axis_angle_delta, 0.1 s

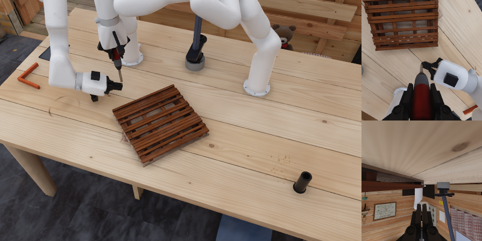R 340 -263 87, -44 82 -36, -88 -48 -1, 2. L 328 -238 273, 2 0 -100, 71 -70 1, 32. Camera 1209 348 1122, -59 -21 -78, -32 95 -1

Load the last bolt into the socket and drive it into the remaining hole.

right position: 0.0 0.0 0.0; gripper: 0.0
left position: -0.2 -0.1 -0.9; rotation: -0.89 -0.42 0.18 0.2; gripper: 0.0
